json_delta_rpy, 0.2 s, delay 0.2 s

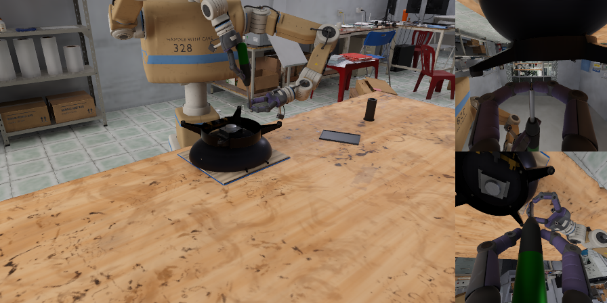R 370 104 274, 22 38 -90, -70 70 13, 27, tips 0 -22 146, 0 21 146. L 370 124 146, 18 -97 -18, 98 18 0, 3, tips 0 11 130, 0 -9 130. Base. Camera 1480 -286 542, -86 25 -43, 28 96 0

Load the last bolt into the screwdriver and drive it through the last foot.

{"right": {"position": {"x": 0.8, "y": -0.6, "z": 2.9}, "grip": 0.09}, "left": {"grip": 0.04}}
